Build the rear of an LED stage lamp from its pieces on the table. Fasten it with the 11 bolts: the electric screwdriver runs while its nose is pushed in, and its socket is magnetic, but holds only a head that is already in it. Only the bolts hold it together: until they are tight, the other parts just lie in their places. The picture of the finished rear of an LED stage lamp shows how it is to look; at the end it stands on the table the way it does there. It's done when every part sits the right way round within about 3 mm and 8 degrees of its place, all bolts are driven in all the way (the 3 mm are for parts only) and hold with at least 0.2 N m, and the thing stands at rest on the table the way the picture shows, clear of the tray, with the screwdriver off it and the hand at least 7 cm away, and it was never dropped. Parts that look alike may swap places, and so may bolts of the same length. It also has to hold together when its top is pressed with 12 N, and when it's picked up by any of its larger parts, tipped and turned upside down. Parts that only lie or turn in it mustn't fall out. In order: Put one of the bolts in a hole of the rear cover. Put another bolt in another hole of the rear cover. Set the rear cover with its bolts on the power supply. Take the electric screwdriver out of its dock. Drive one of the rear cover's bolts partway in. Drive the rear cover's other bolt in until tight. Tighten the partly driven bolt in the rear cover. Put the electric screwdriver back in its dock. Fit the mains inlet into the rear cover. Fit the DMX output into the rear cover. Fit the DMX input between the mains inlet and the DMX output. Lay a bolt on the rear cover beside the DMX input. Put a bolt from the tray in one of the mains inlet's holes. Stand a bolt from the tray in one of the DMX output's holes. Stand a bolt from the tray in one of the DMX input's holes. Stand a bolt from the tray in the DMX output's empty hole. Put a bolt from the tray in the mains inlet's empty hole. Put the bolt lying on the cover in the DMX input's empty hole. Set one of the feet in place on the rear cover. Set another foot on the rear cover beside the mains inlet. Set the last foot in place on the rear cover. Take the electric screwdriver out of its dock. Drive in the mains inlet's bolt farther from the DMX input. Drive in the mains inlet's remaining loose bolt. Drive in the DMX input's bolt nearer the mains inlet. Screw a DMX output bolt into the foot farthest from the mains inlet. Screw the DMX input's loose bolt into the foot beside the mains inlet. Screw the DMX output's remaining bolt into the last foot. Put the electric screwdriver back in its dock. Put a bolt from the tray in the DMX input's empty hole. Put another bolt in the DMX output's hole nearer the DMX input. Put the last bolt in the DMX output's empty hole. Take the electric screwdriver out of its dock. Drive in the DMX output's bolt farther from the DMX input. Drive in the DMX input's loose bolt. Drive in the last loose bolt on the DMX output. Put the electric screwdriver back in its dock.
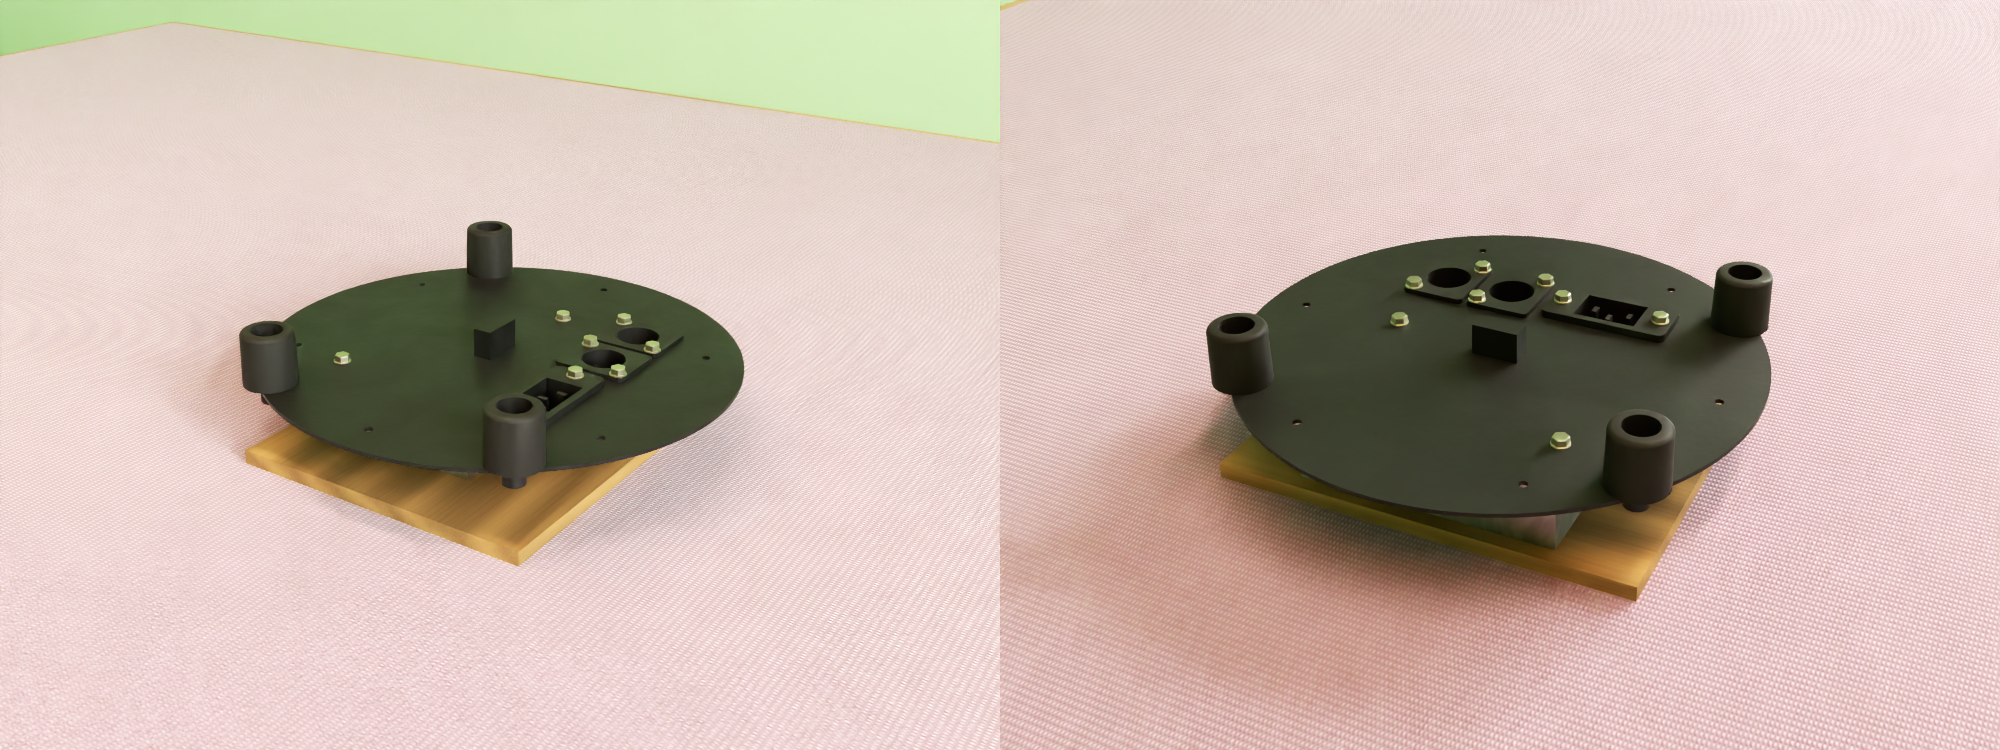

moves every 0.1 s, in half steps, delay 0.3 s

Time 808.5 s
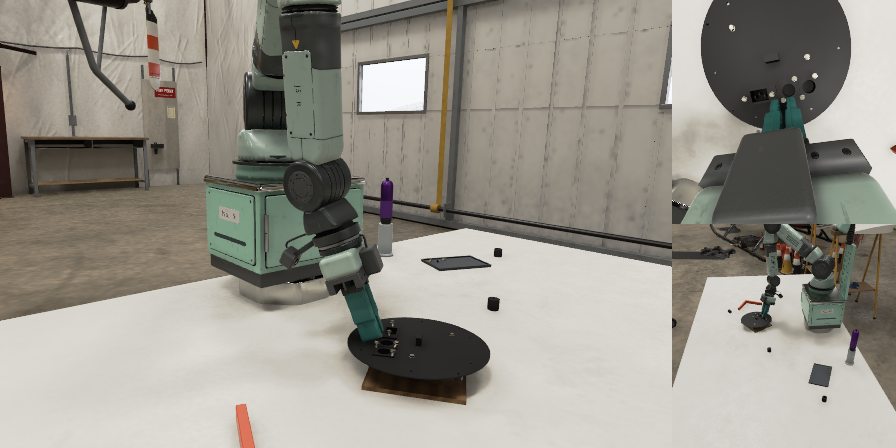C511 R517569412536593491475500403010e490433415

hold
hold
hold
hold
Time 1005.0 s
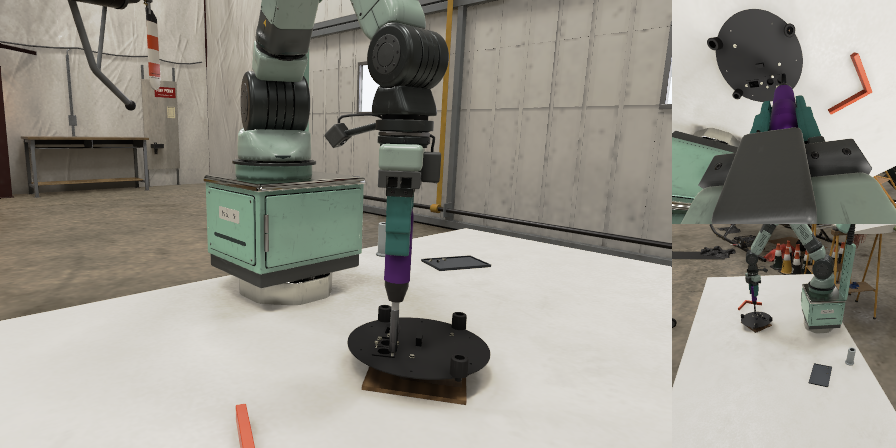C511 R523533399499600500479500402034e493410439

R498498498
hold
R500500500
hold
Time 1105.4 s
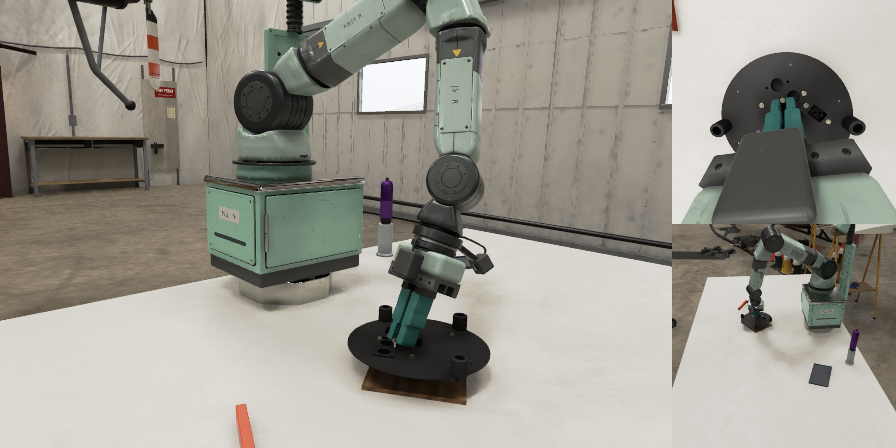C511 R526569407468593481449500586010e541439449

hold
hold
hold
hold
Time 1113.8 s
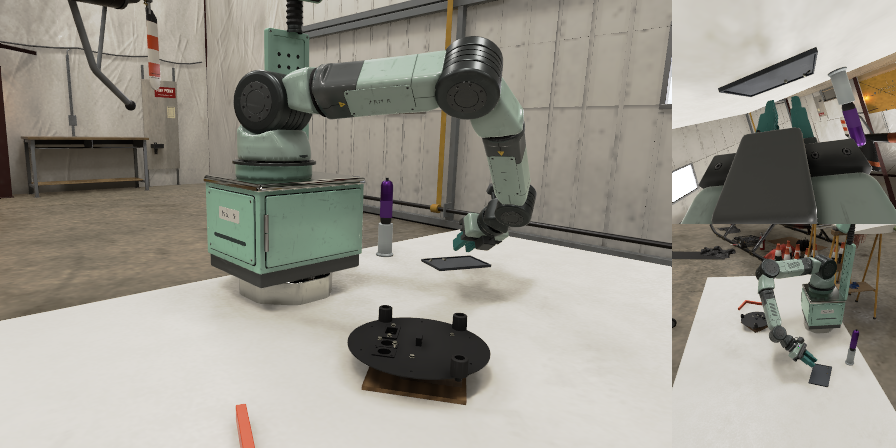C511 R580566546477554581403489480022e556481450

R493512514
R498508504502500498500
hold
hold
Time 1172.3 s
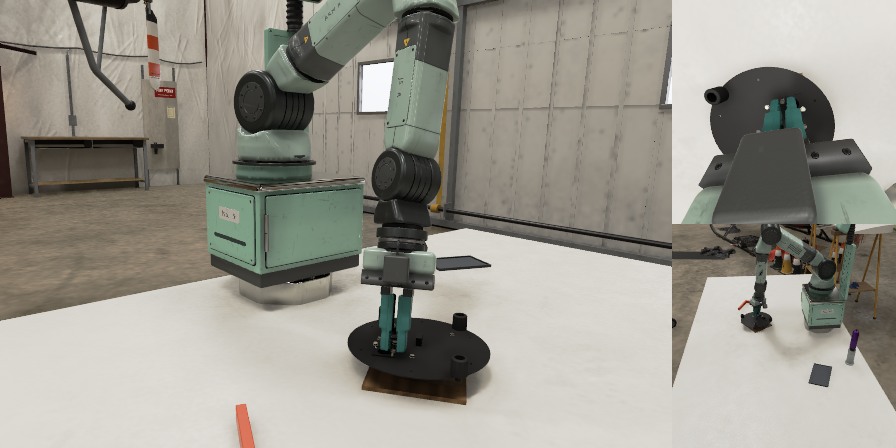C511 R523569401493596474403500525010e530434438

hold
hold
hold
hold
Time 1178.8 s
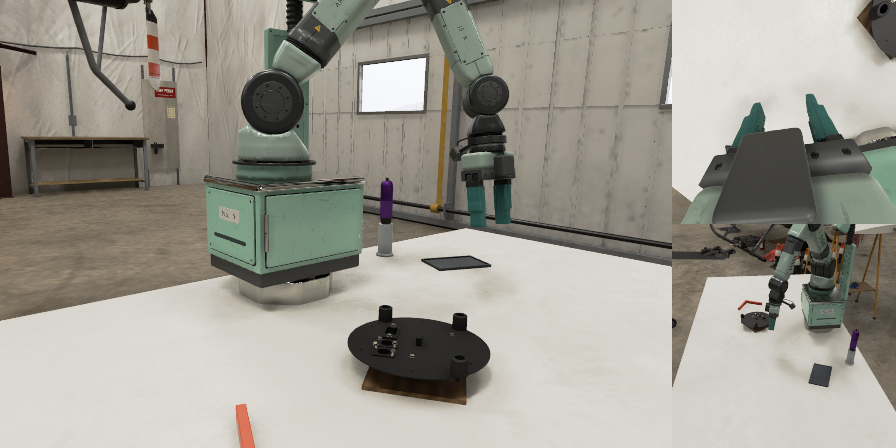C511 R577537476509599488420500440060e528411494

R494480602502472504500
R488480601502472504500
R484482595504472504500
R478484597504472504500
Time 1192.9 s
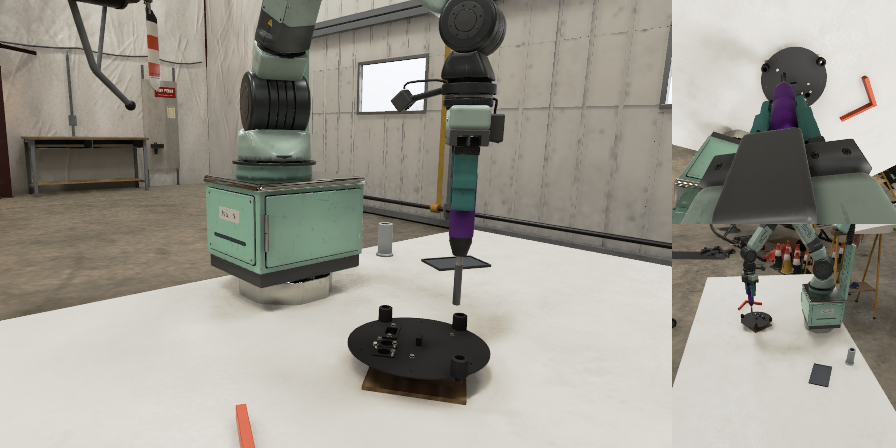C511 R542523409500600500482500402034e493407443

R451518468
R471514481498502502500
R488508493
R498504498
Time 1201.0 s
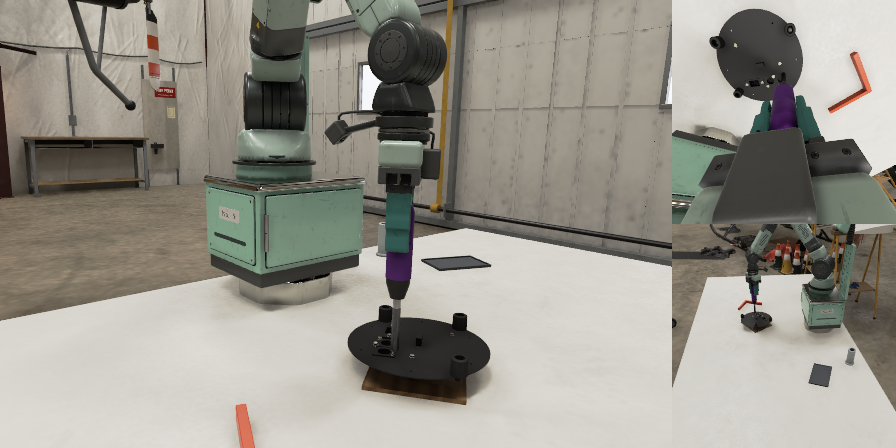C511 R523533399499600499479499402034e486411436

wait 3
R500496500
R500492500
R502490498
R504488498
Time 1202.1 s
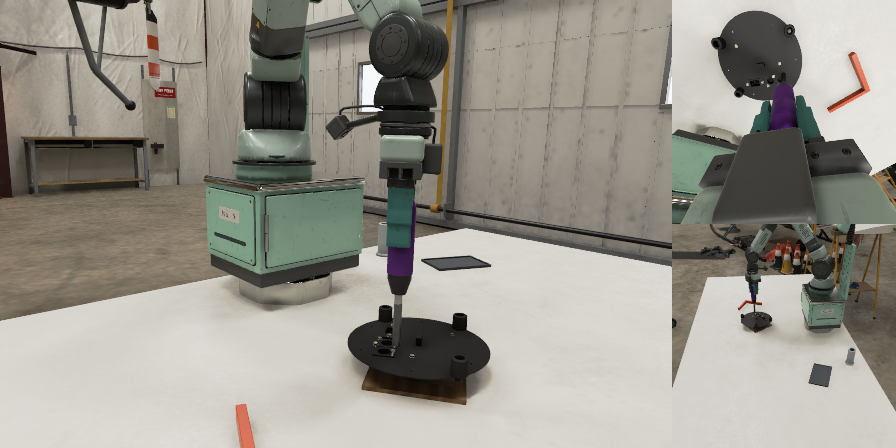C511 R524531399499600499479499402034e486410437

R504498498
hold
hold
hold
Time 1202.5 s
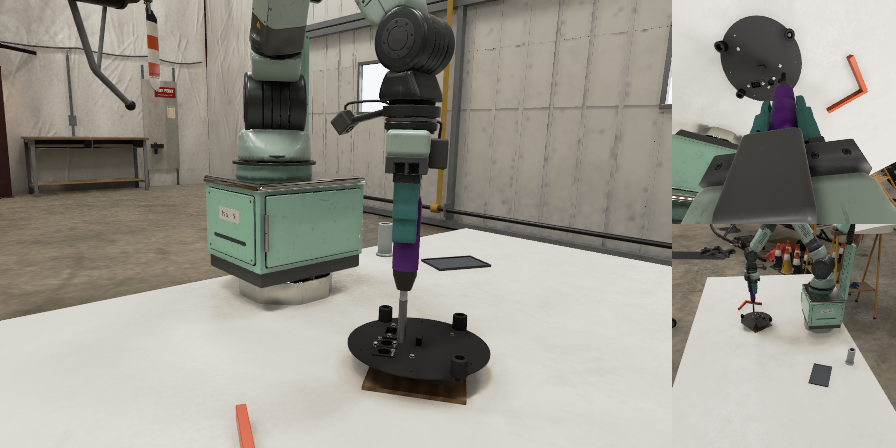C511 R525530399499600499479499402034e487410437

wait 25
R498502500
R494504502
R492506504
R492504504
R492504502
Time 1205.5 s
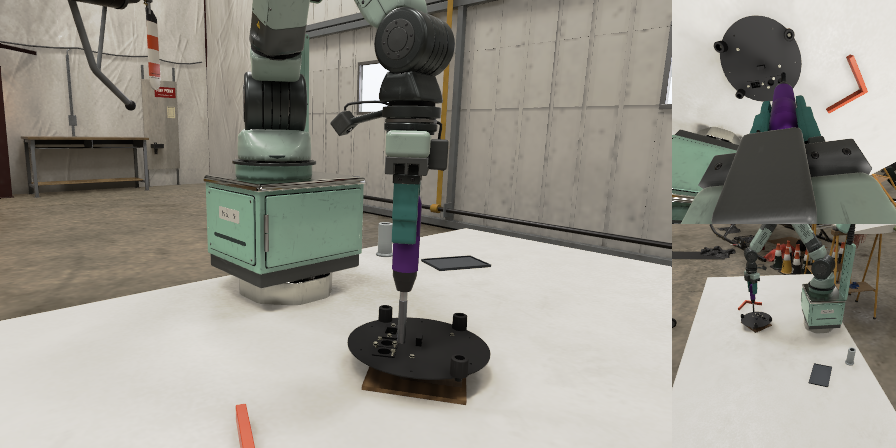C511 R524530399499600499479499402034e486410437

R494504502
hold
hold
hold
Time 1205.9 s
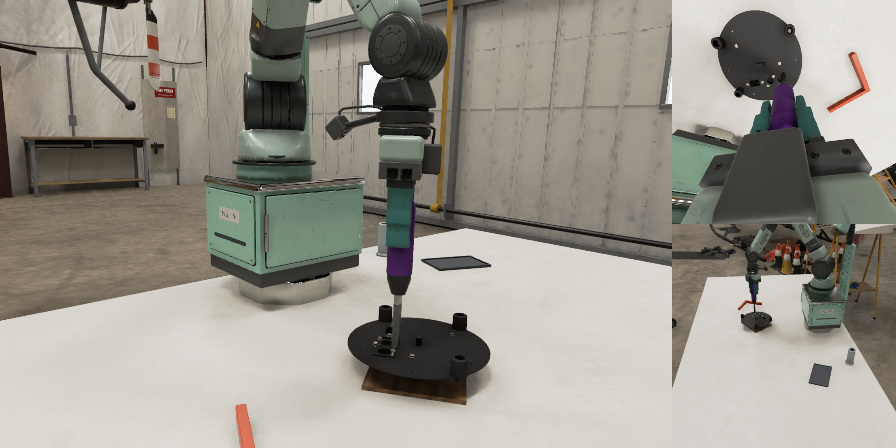C511 R523532399499600499479499402034e486410436

hold
hold
hold
hold
R500500500
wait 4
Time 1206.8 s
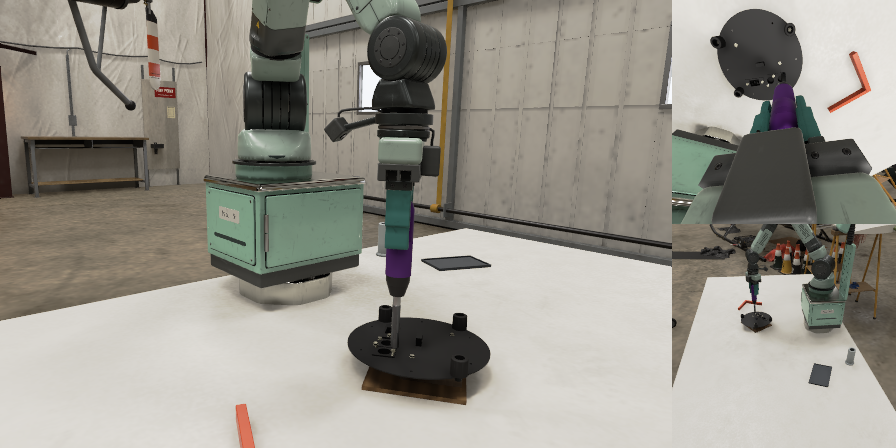C511 R523532400499600499479499402034e486410436

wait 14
R500500500
R500502500
R500504500
R500504500
R498502500
R500498500
hold
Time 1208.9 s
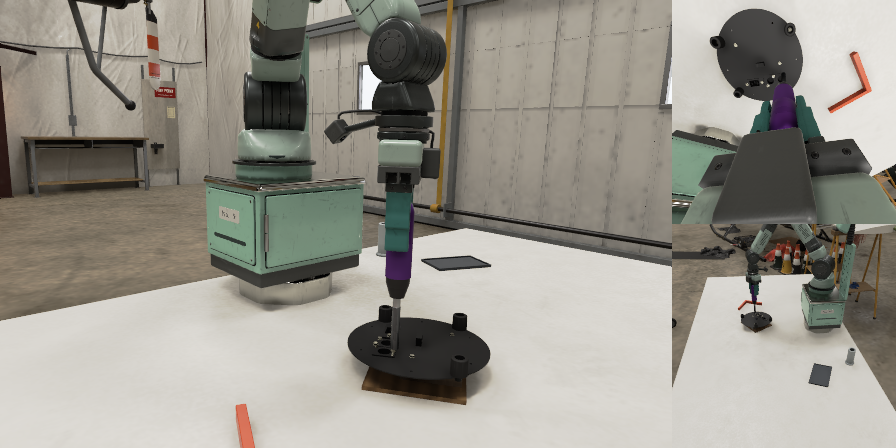C511 R523533400499600499479499402034e487411436

hold
hold
hold
hold
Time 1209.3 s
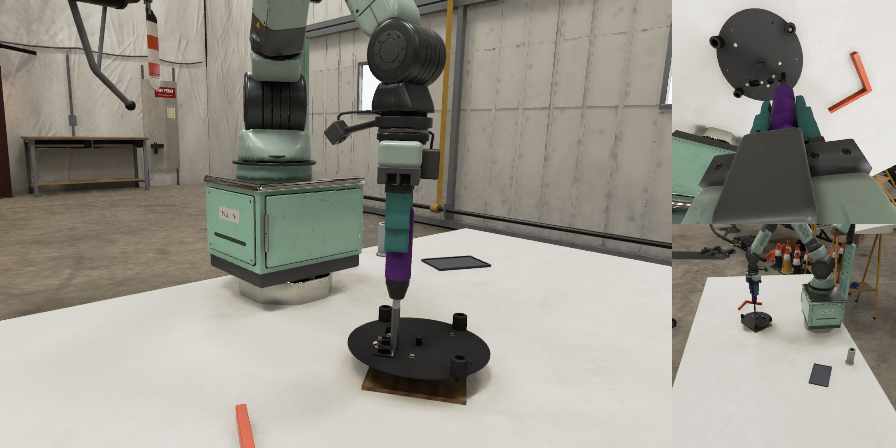C511 R523533400499600499479499402034e486411436

hold
R500496500
R500494500
R502490500
R504486498
R506484498
R508486496
R510490496
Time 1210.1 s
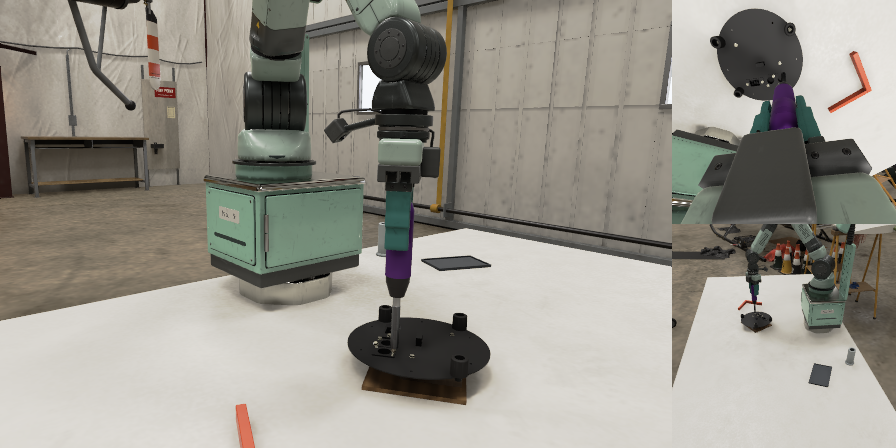C511 R523532399499600499479499402034e486410437

R508496498
hold
hold
hold
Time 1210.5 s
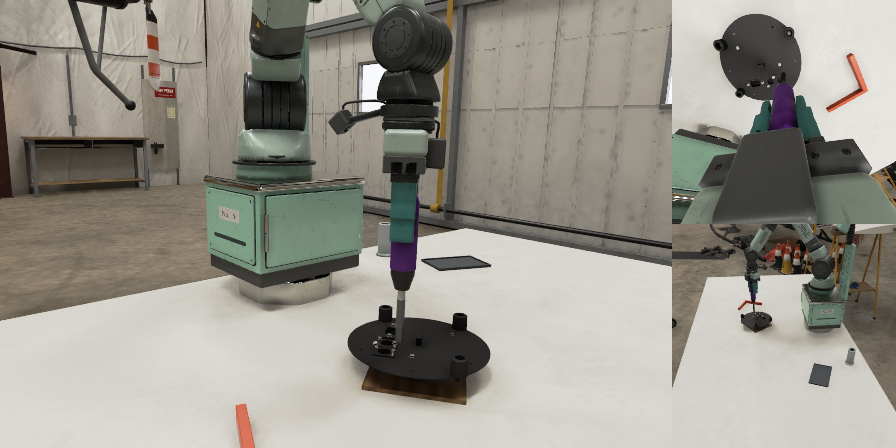C511 R525529399499600499479499402034e486410437

hold
hold
R502498500
hold
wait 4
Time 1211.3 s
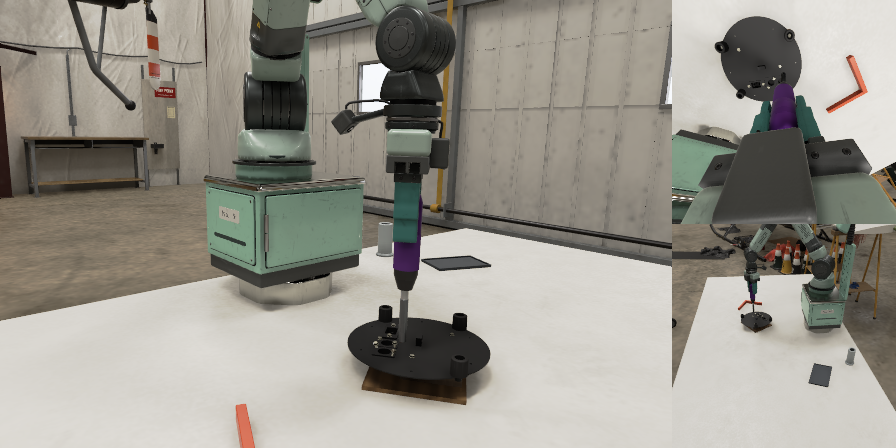C511 R525530399499600499479499402034e487410437

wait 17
R498500500
R496502500
R492504502
R492506502
R492506502
R494506502
R496504502
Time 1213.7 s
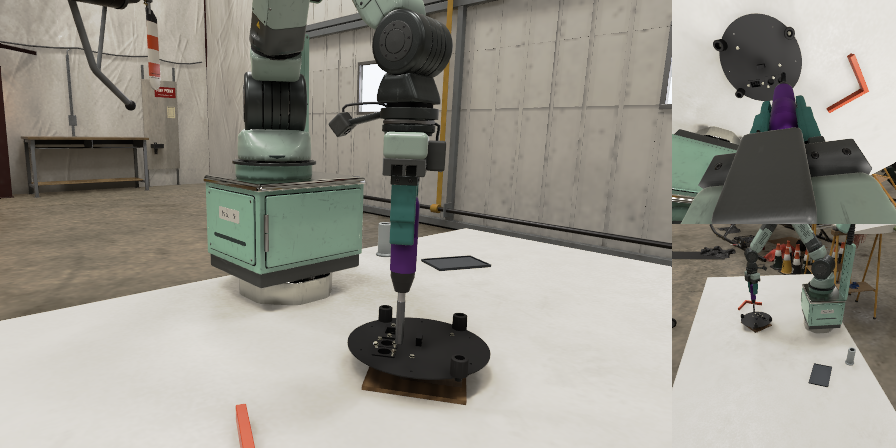C511 R524531399499600499479499402034e486410437

hold
hold
hold
hold
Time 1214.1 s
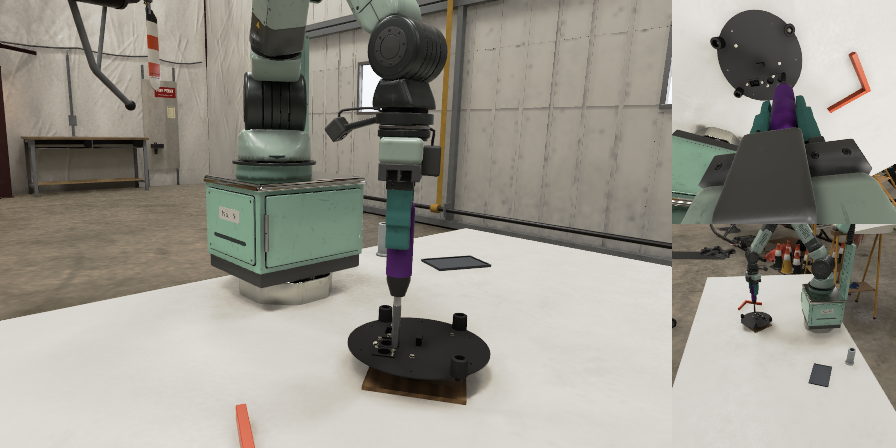C511 R523532399499600499479499402034e486410436

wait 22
R500500500
R500502502
R500504502
R500504500
hold
R500502500
R500504500
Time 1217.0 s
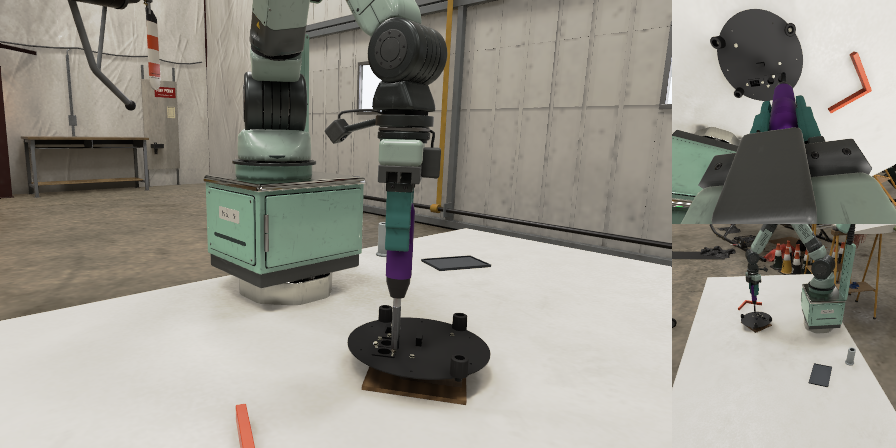C511 R523533400499600499479499402034e487411436

R500504500
R500498500
hold
hold
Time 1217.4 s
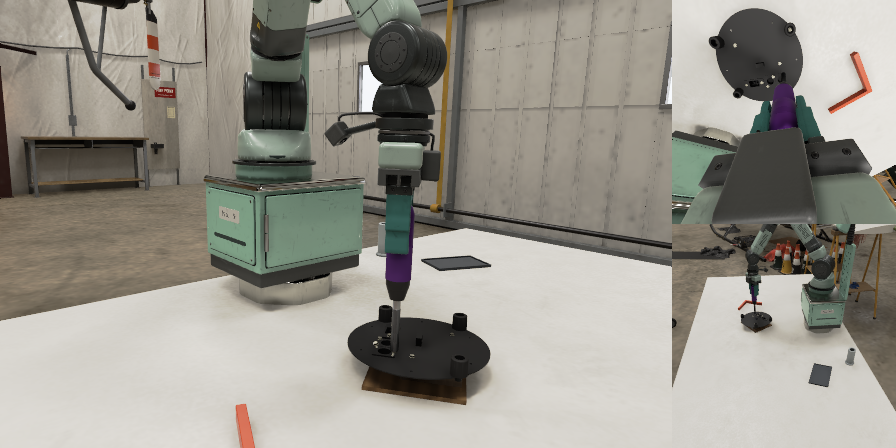C511 R523533400499600499479499402034e487411436

hold
hold
hold
hold
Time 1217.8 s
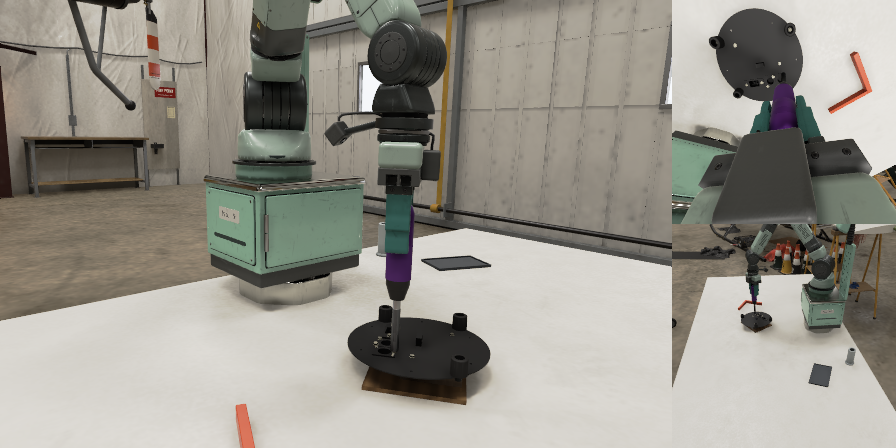C511 R523533400499600499479499402034e487411436

R500500500
R500502500
R500504500
R500506500
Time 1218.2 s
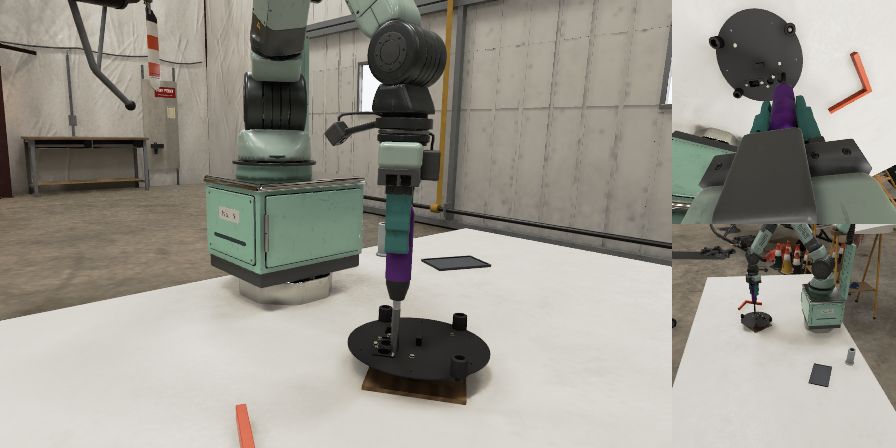C511 R523533400499600499479499402034e487411436

hold
hold
R500502502
R500498502
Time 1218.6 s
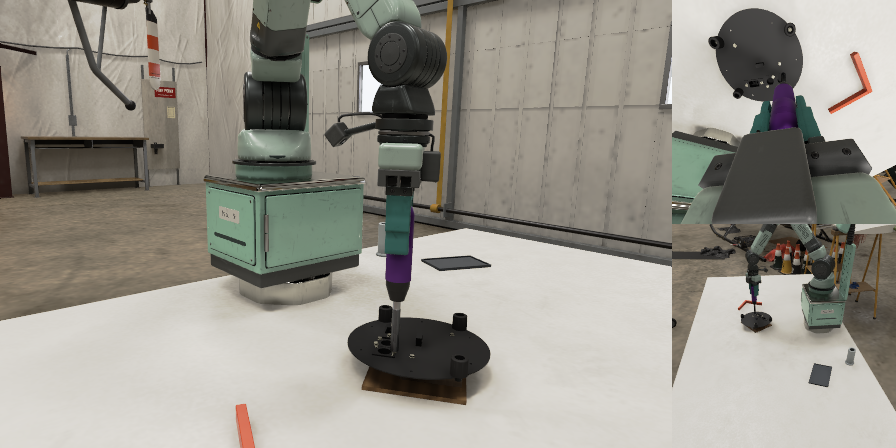C511 R523534399499600499479499402034e487411435

R498498500
R498500498
R498500498
R498500498
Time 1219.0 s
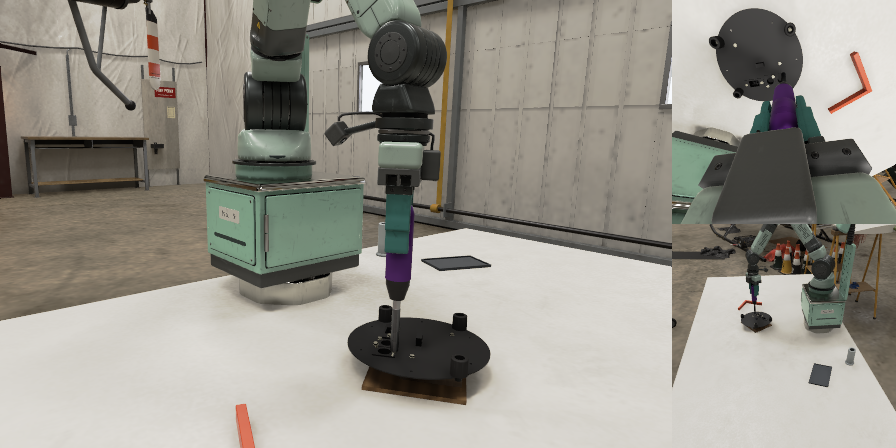C511 R523533400499600499479499402034e487411436

hold
R498502500
hold
hold
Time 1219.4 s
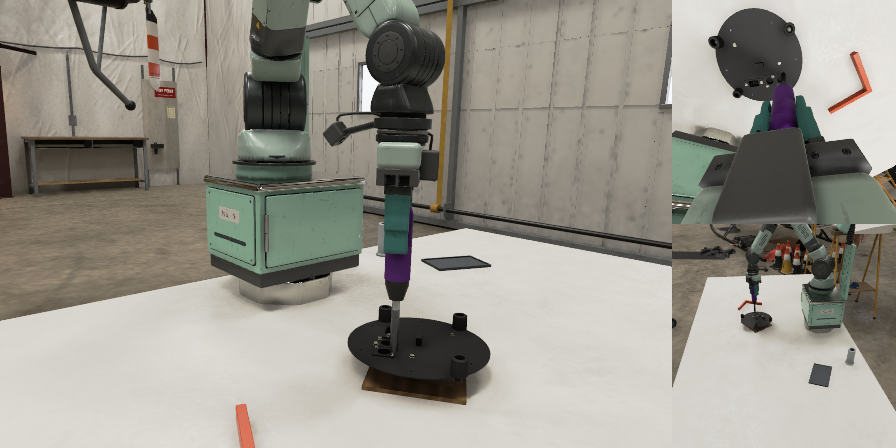C511 R522534399499600500479499402034e486411435

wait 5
R502504500
R502506500
R502506500
R500506500
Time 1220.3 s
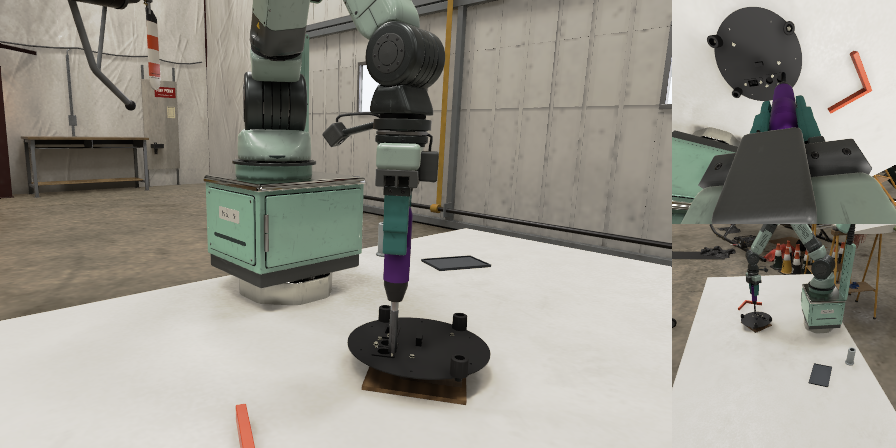C511 R522534399499600499479499402034e487411435

R500506500
R500506500
R502506500
R502508500
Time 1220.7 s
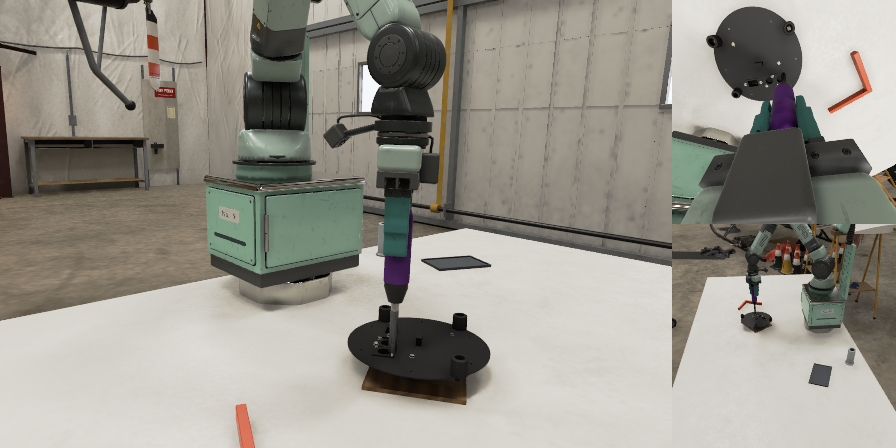C511 R522534399499600500479499402034e487412435

hold
hold
hold
R500506500
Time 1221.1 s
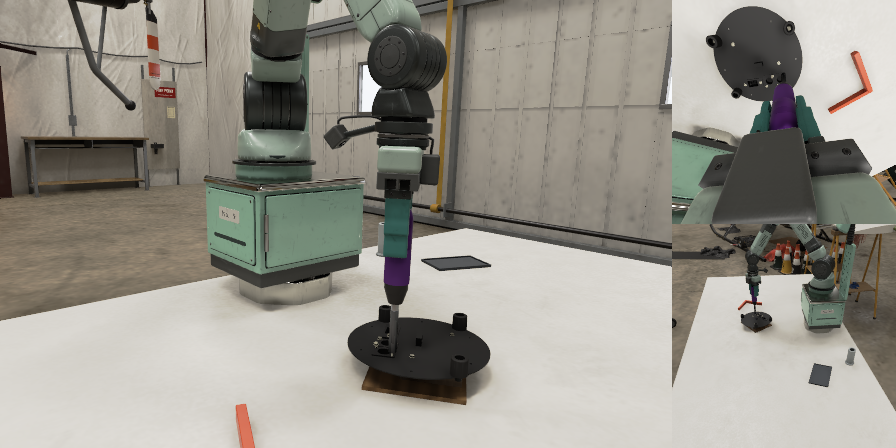C511 R523535399499600500479499402034e487412435

hold
R500508500
hold
hold
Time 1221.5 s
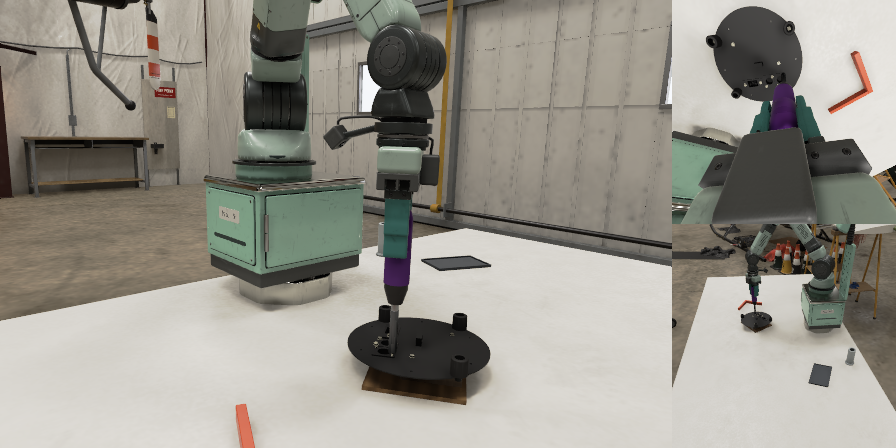C511 R522535399499600500479500402034e487412435

hold
hold
hold
hold
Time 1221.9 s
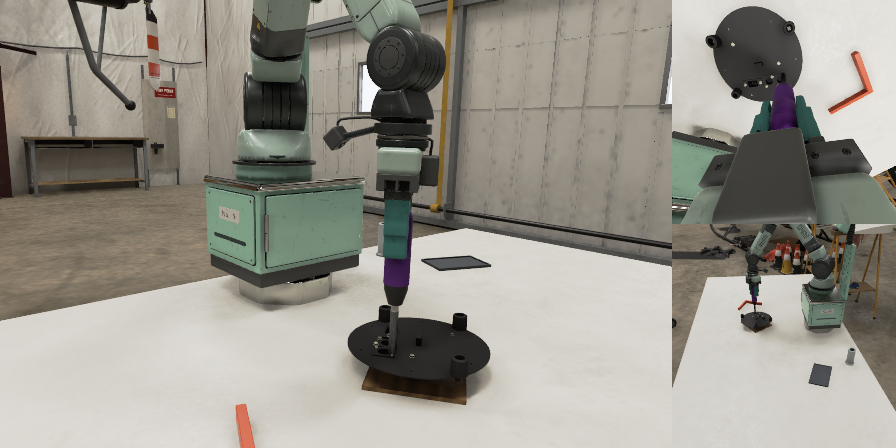C511 R522535399499600500479500402034e487412435

hold
hold
Re520500507
hold
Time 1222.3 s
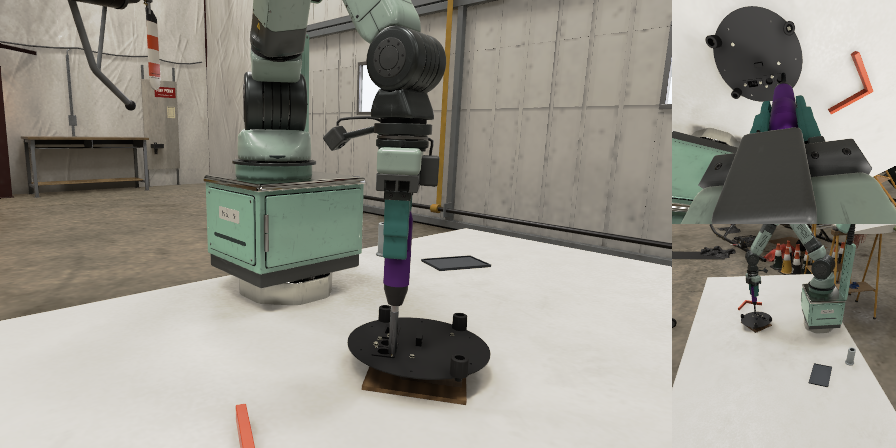C511 R522535399499600500479500402034e487412435

hold
R500506500
R500508500
hold
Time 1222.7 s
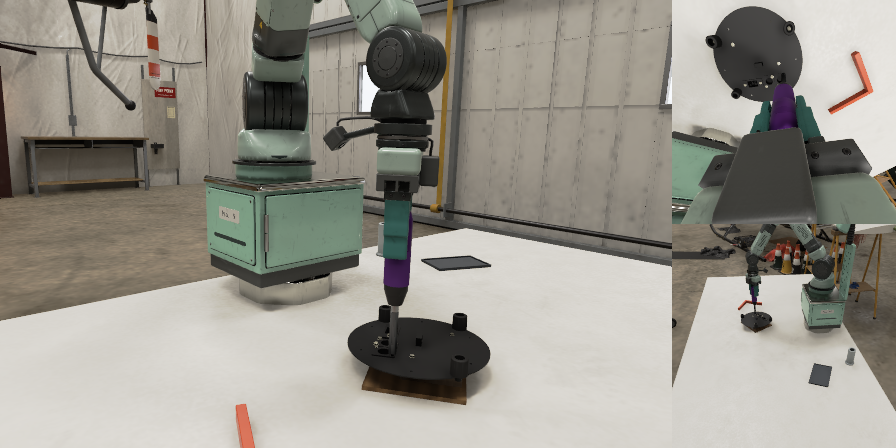C511 R522535399499600500479500402034e489411436

hold
hold
hold
R500508500
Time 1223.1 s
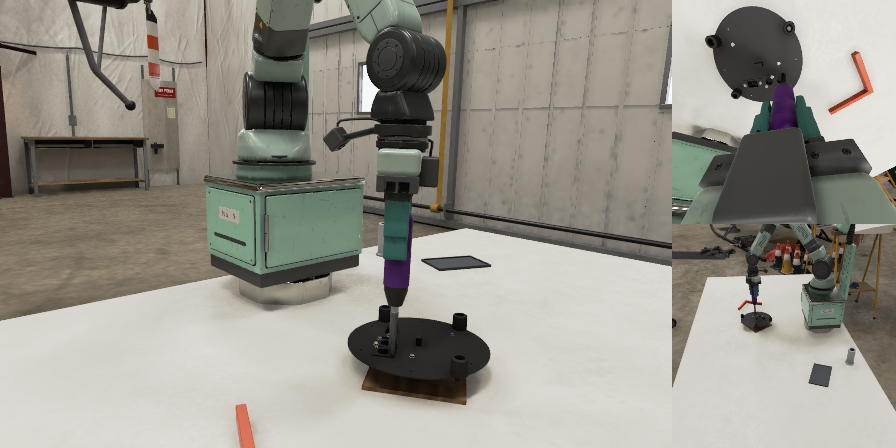C511 R522535399499600500479500402034e489412436

hold
hold
hold
hold
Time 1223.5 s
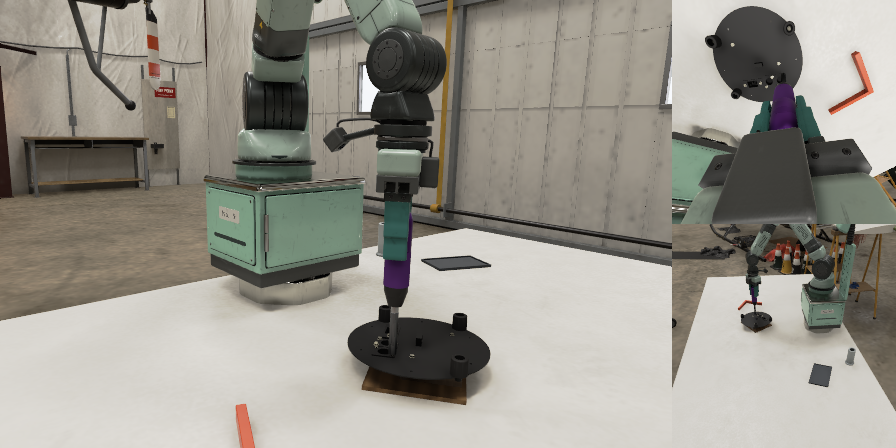C511 R522535399499600500479500402034e490412436

hold
hold
R502508500
hold
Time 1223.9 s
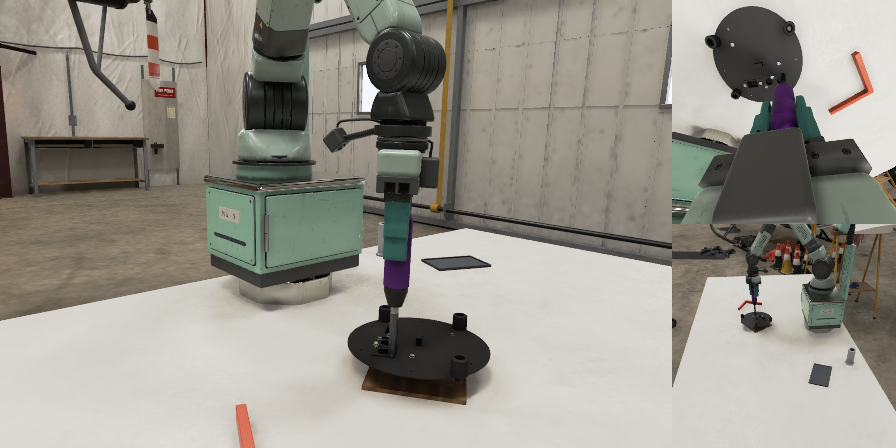C511 R522535399499600500479500402034e490412436

hold
hold
hold
hold
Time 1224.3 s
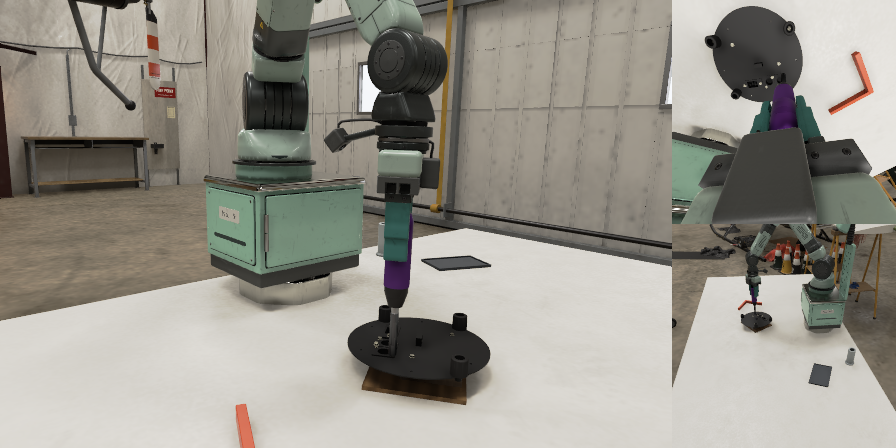C511 R523536399499600500479499402034e490412435

R500508500
hold
hold
hold
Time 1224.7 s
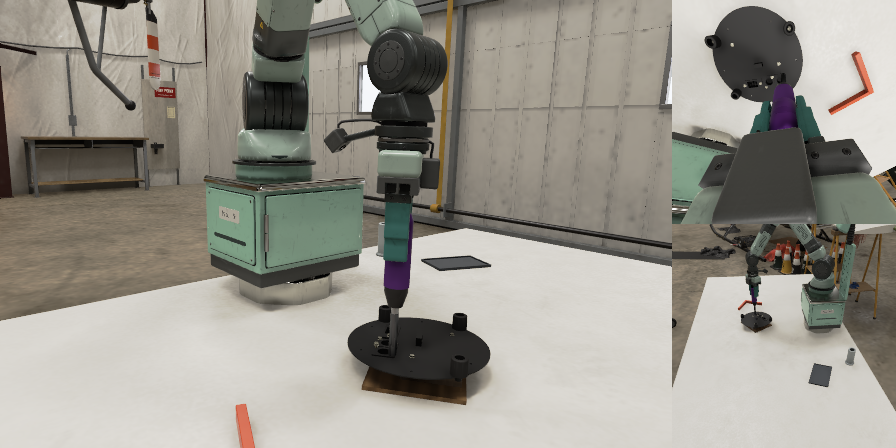C511 R523536399499600500479499402034e490412435

hold
hold
hold
hold
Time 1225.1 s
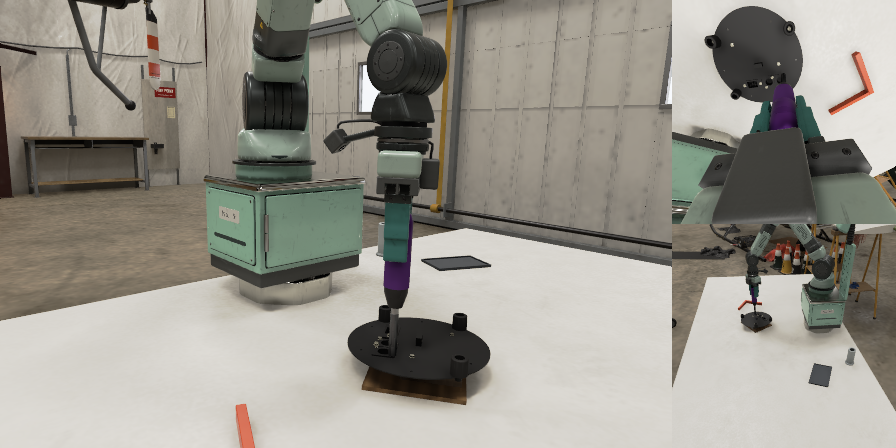C511 R523536399499600500479499402034e490412435

hold
hold
R500508500
hold
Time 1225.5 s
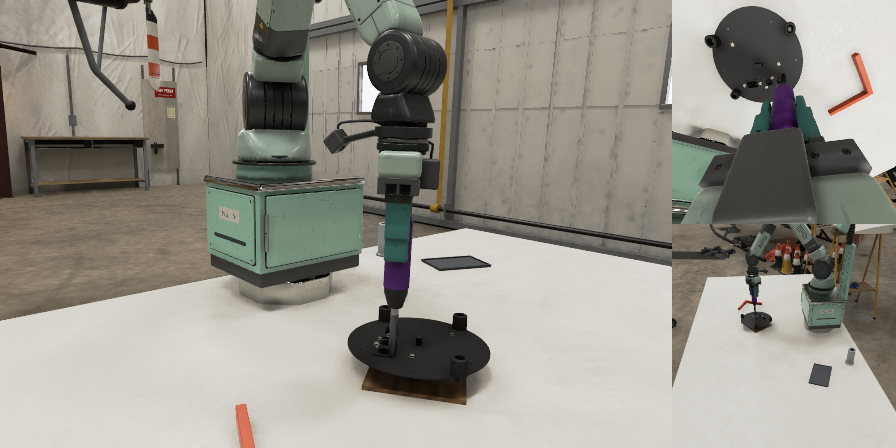C511 R523536399499600500480499402033e490412435

hold
hold
hold
hold
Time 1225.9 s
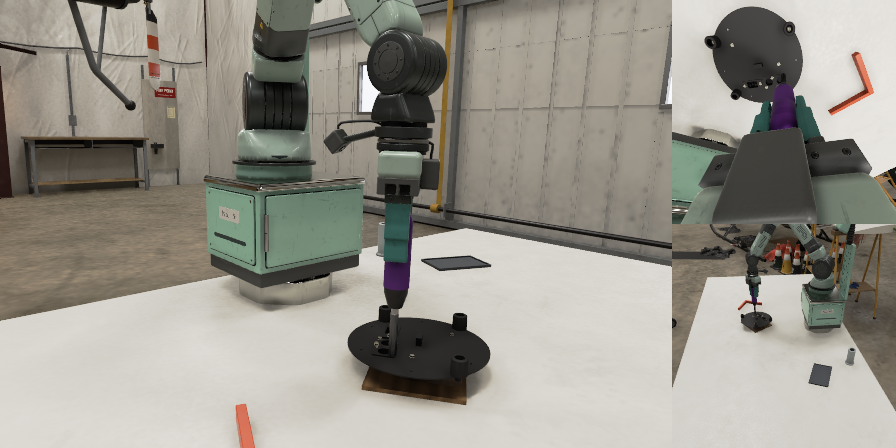C511 R523536399499600500479500402033e490412435

hold
hold
hold
Re522500507
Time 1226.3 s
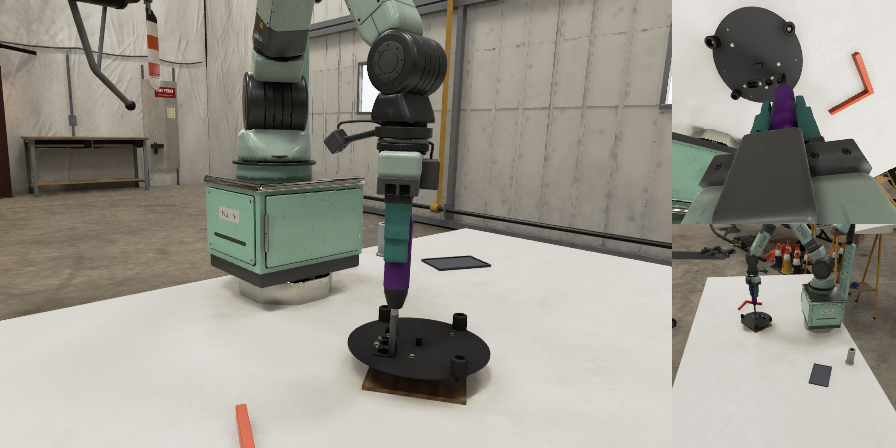C511 R523536399499600500479500402033e490412435

hold
R500508502
hold
hold
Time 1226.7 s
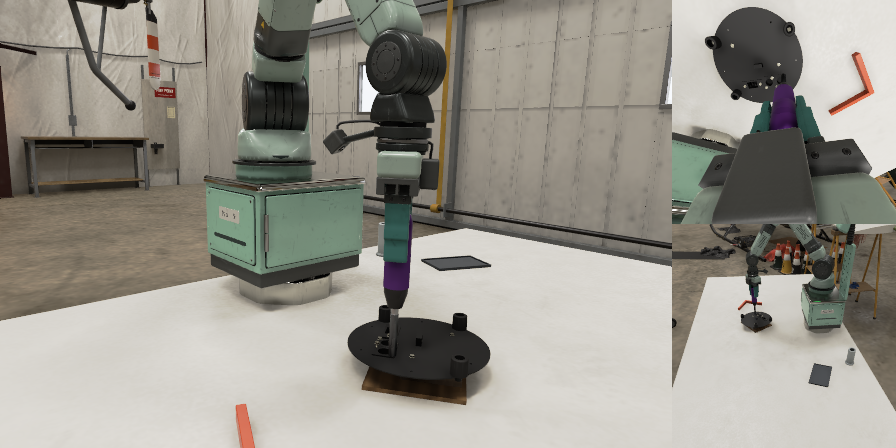C511 R523536399499600500479500402033e492412437

hold
hold
hold
hold
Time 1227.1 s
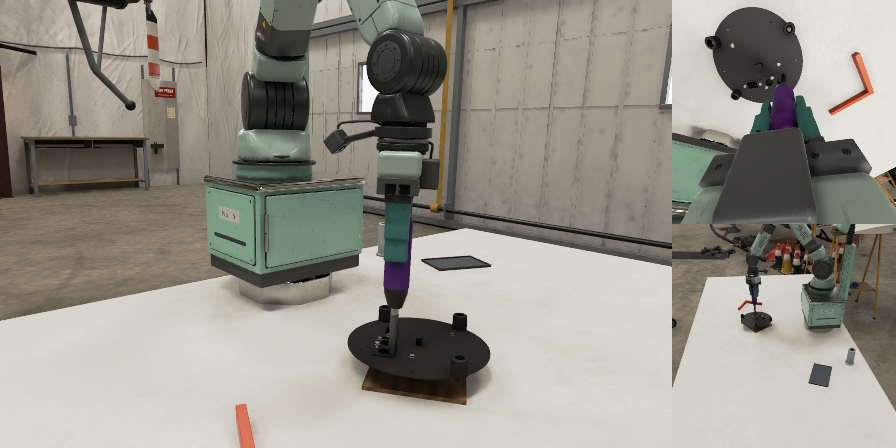C511 R523536399499600500479499402033e492412437

hold
hold
hold
hold
